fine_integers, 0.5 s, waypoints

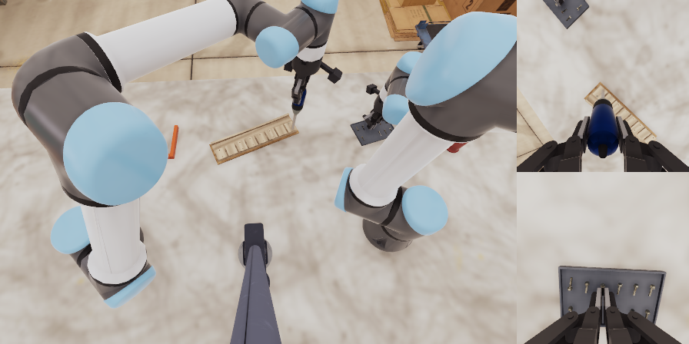R 432 -452 32, 0 0 -100, 31 -95 0, 2. L 431 -157 221, 0 1 -100, -91 42 0, 36. Camera -100 -3 841, 41 -2 -91, -6 -100 0
43206,-45159,3157,31022,4955,35,176,43062,-15663,22110,-16881,26441,79,3633

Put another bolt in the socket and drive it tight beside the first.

42816,-42565,7049,31422,7126,1580,0,43068,-15667,21629,-16914,26475,-36,2646
